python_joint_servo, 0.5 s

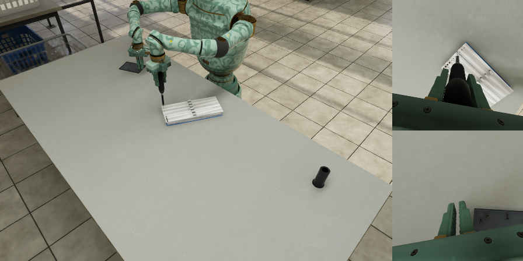R joints 96 49 -92 108 -125 92 -10, 517 -207 72, 8 10 -99, 66 -75 -2, 8. L joints 106 21 -77 59 131 -129 -4, 646 180 212, 0 0 -100, -100 -5 0, 34. Torso joints 221. Base. Camera 1275 1115 965, -48 -53 -70, -73 68 -1
right.servo_j([1.681, 0.859, -1.605, 1.884, -2.190, 1.612, -0.167])
right.gripper.move(0.008)
left.servo_j([1.850, 0.369, -1.344, 1.028, 2.292, -2.255, -0.061])
left.gripper.move(0.034)
torso.move(0.221)
base.move(0.000, 0.000, 0.000)

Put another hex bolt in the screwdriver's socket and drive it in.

right.servo_j([1.720, 0.896, -1.723, 1.657, -2.097, 1.983, -0.051])
right.gripper.move(0.009)
left.servo_j([1.794, 0.391, -1.306, 0.951, 2.189, -2.211, -0.201])
left.gripper.move(0.024)
